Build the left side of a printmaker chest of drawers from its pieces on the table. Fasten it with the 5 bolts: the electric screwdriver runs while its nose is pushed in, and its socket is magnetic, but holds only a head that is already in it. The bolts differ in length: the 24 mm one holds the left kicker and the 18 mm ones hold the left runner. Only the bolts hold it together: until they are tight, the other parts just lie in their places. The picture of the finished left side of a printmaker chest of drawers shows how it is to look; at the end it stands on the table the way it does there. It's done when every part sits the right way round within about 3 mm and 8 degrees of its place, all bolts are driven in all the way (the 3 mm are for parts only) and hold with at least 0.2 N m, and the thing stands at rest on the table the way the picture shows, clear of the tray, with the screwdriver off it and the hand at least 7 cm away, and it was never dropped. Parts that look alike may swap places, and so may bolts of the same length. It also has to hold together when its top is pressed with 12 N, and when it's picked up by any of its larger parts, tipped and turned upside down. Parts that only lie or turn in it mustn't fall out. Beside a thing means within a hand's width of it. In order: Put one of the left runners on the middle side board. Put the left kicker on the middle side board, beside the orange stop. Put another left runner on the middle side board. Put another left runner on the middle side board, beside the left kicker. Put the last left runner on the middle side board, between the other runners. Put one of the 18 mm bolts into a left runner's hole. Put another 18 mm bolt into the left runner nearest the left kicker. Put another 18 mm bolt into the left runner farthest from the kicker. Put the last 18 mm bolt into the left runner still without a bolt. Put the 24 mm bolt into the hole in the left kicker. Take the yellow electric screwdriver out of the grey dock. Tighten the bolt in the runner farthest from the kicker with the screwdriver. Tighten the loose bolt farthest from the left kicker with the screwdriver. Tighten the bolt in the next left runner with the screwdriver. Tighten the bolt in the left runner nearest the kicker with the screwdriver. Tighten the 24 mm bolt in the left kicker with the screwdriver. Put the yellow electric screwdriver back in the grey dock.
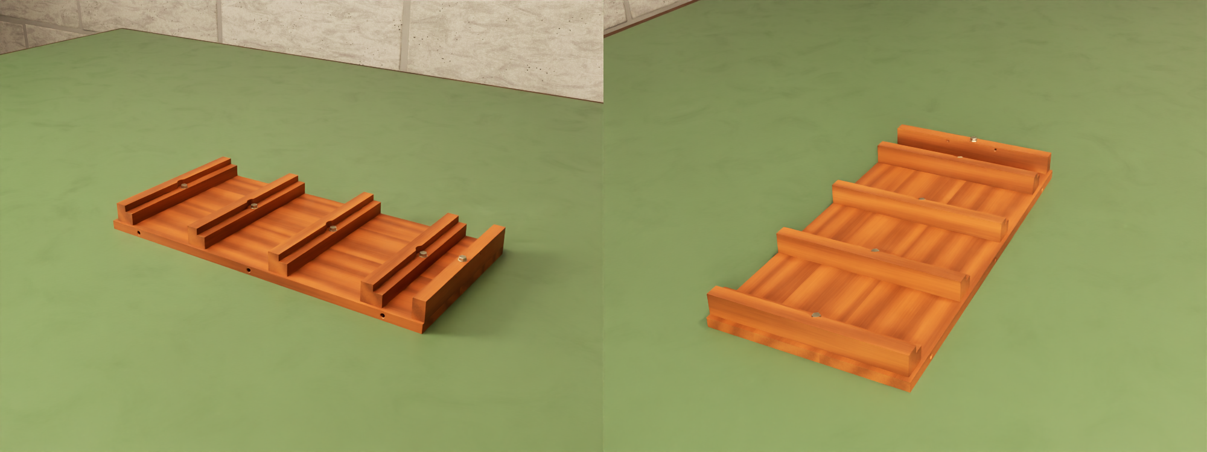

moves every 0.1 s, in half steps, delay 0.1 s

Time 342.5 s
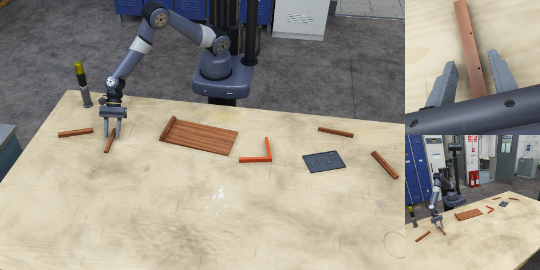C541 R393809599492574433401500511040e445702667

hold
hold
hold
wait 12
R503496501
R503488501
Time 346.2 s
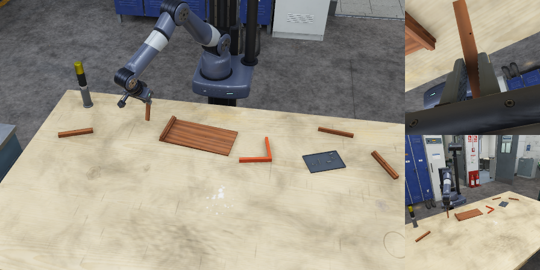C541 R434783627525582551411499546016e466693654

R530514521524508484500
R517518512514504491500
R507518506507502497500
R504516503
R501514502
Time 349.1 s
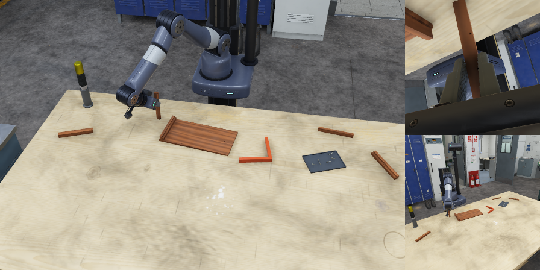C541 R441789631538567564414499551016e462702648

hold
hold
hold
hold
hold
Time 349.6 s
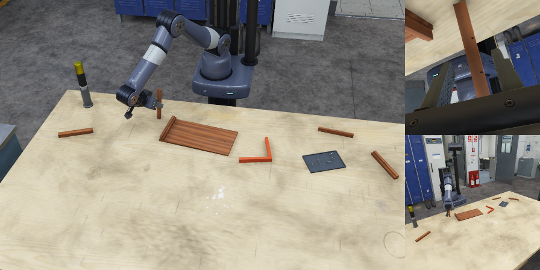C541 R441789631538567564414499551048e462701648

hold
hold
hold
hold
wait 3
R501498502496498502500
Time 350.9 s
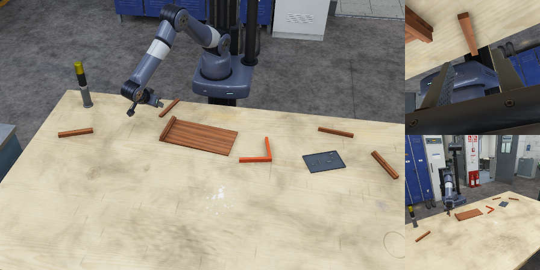C541 R441789631527576559410500543048e465696650

R501498502472478511500
R501498502472478511500
R501498502471478509500
R501498502470478507500
R500500500469478506500
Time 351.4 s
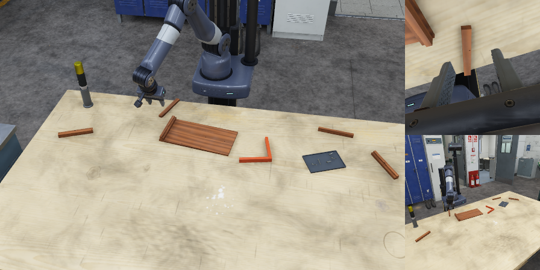C541 R441789631509591541403500523048e474684660

R500500500470478503500
R501498502470478503500
R501498502470478503500
R501498502470478501500
R501498502471478500500
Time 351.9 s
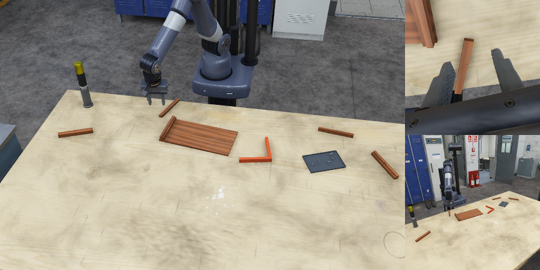C541 R441789631500599515400500502048e480676671

R501498502471478498500
R503500501470478497500
R501500502469478495500
R501498502471478494500
R501498502472478493500
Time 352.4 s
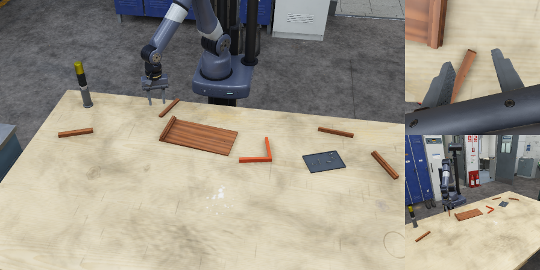C541 R441789631503599487402500481048e482671680

R501498502472478493500
R500498500472478491500
R500500500471478490500
R503500501473478489500
R503500501473478489500
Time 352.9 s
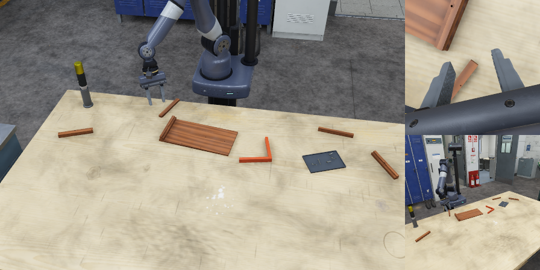C541 R442789632516592463408500461048e479671685

R502500499473476486500
R500500500473476484500
R500500500474478483500
R500498500475478485500
R503500501476478482500
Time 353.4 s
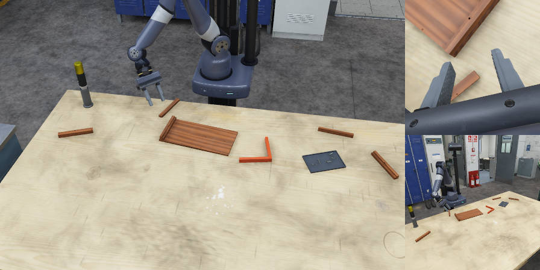C541 R442789631537577448418500442048e467676685

R503500501477478480500
R500500500477478480500
R501500502480478481500
R503500501481478478500
R503498501481478478500
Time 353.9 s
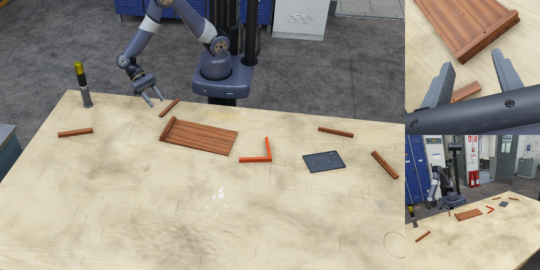C541 R442789632561556444432500426048e453686683

R501498502481480478500
R501500502483482479500
R502500499487484482500
R502500499491488486500
R502500499496492491500
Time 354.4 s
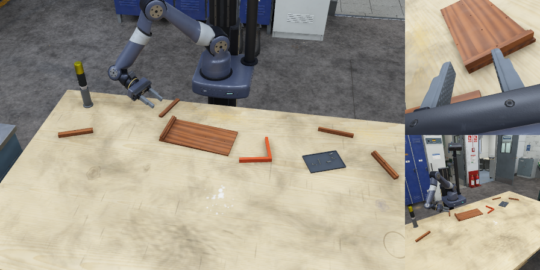C541 R442789632579535450446500416048e441698679

R503498501497494495500
hold
R501500502499500498500
hold
hold
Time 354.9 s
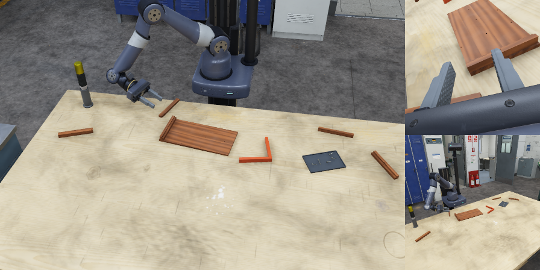C541 R442789632582531452449501414048e439702678

hold
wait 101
R502500499500500500508
R503500501503500501500
R503498501510500502500
R504498500521502503500
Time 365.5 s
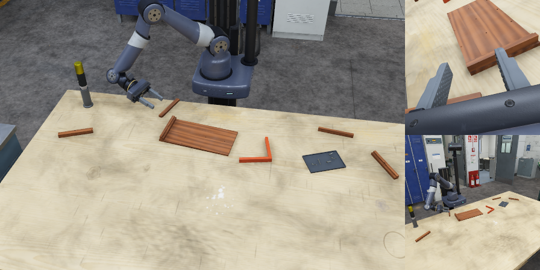C541 R442789632582531452449501414056e439702678

R509500500534504506500
R508498503543508511500
R505498502548512513500
R504496503551516514500
R500496504550518516500
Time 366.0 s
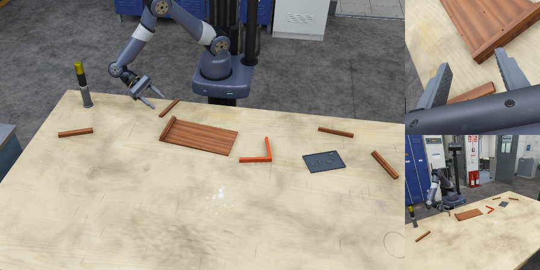C541 R444789632575554462441528424056e447693677

R495492504547522520500
R491490504546526523500
R489488505542530524500
R491488504541532525500
R497490508538536524500
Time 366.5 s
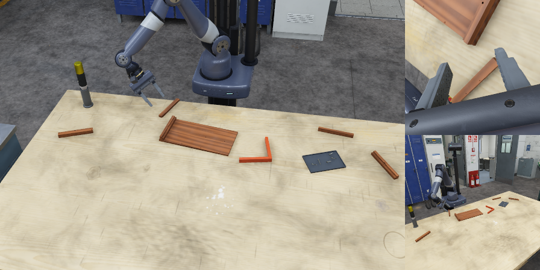C541 R442787633554581475420541456056e461682678

R504496514535538523500
R515504522534540521500
R526512527534540520500
R532518531530542521500
R534520535529542524500
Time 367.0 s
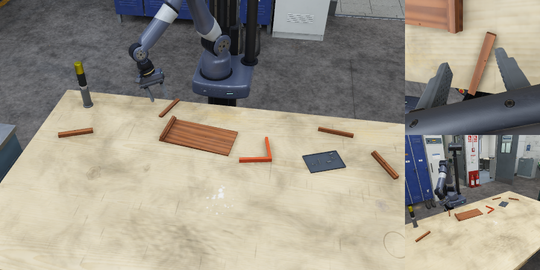C541 R445788638529595489404529502056e475674681

R535518537523542525500
R534516535516542525500
R527510529510538522500
R521506521507530519500
R516504515504520514500
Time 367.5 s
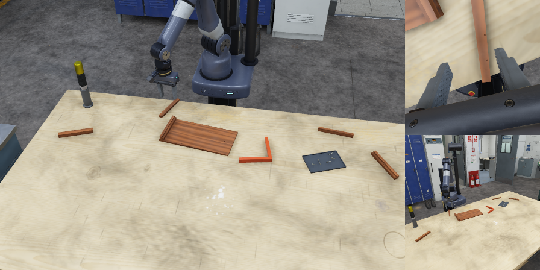C541 R454792647505600499409505541056e487669685

R510504511502514508500
R505502506
hold
hold
hold
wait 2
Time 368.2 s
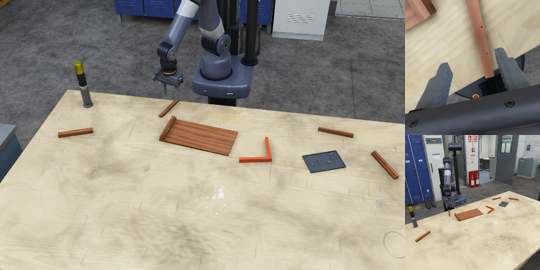C541 R456793649500600500412500548056e491667687

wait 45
R498500501502500499484
R497500499505500497500
R496504500509502496500
R496508500516502492500
R495512498523500487500
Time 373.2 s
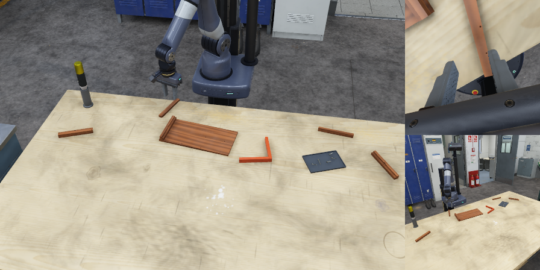C541 R455794649503600505413500549040e489668685

R493516499526500485500
R491518500528502485500
R493516499530502484500
R493516499529502482500
R494516501529502482500
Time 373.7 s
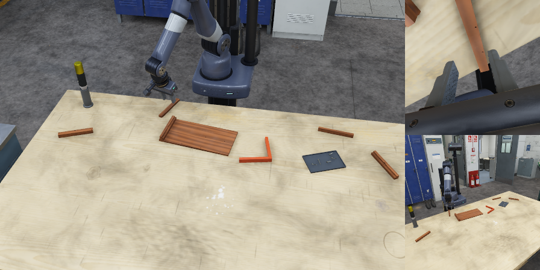C541 R453798648517594531413500550040e479676672

R491518500530502484500
R493518499530500484500
R494520501526500485500
R496520500523502487500
R496522500515502491500
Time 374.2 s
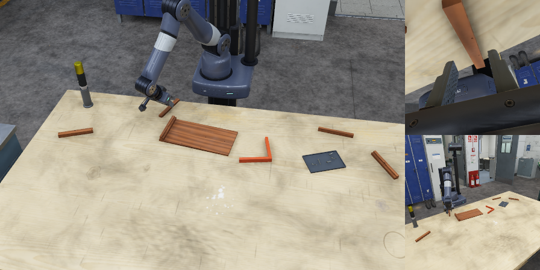C541 R451803648531579553414499551040e467689658

R498524501508500494500
R501524502
R501520502
R500512500
hold
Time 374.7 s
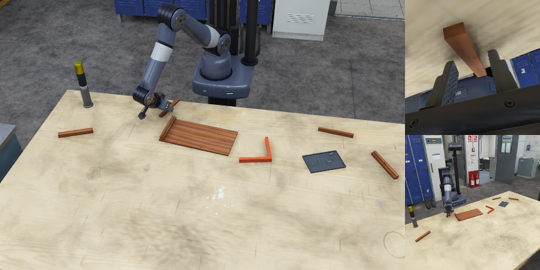C541 R451809648534574558414500551040e463697652

hold
R501498502
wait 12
R501500502500500500460
hold
hold
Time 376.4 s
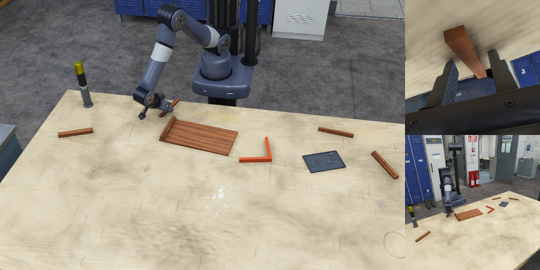C541 R451809648534574558414500551036e463697652

hold
hold
hold
hold
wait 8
R500490500
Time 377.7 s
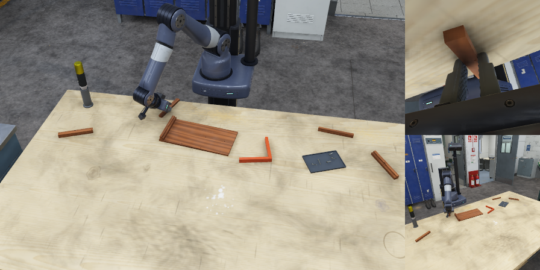C541 R451809648534574558414500551016e463697652

R501478502
R495462498494498505500
R488446493481496511500
R480440485466492518500
R474442482457488522500
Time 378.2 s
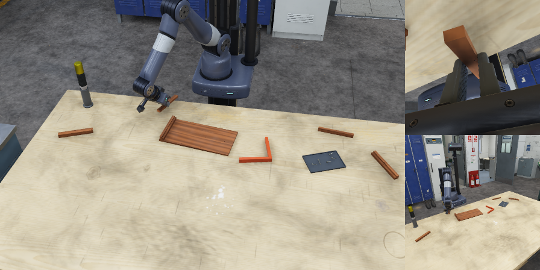C541 R449802647530579553413500550016e467690657

R470446479452488525500
R470448479450488526500
R471454476449488522500
R475462474449488518500
R473472475449488518500
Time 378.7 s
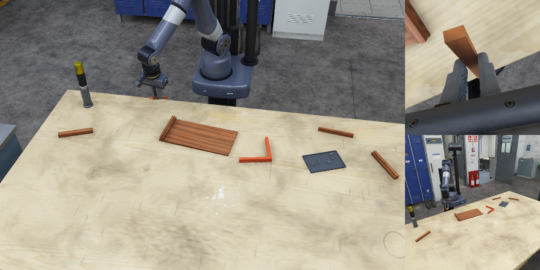C541 R441786640505599510408501539016e481673678

R468478475448488520500
R469486477449488519500
R471496481455490517500
R475502485462492513500
R479502488468494511500
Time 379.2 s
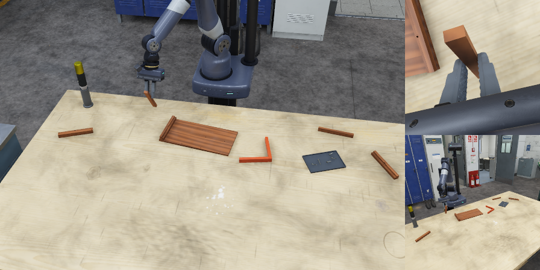C541 R434783634491595469404500529016e487668689

R483502488471494509500
R486502489472494507500
R486502489474492506500
R486504489474492506500
R487504486474494506500
